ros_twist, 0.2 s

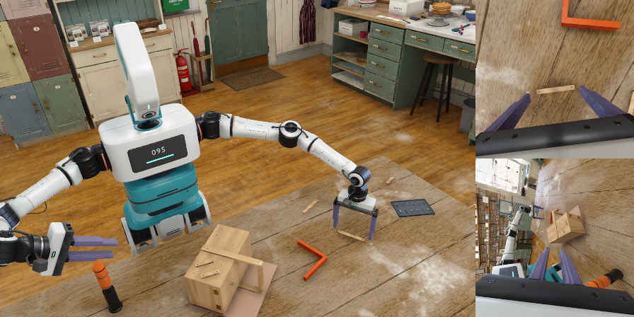R 448 -241 1119, -11 83 -54, 9 -53 -84, 28. L 491 611 796, 0 0 -100, -86 -51 0, 128. Base. Camera 1274 -194 1854, -77 34 -55, 45 89 -8

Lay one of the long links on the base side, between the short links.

right_twist: {linear: {x: 0.000, y: 0.000, z: 0.000}, angular: {x: 0.00, y: 0.00, z: 0.00}}
right_gripper: {position: 0.028}
left_twist: {linear: {x: -0.001, y: -0.008, z: -0.021}, angular: {x: 0.00, y: 0.00, z: 0.00}}
left_gripper: {position: 0.128}
cmd_vel: {linear: {x: 0.000, y: 0.000}, angular: {z: 0.00}}
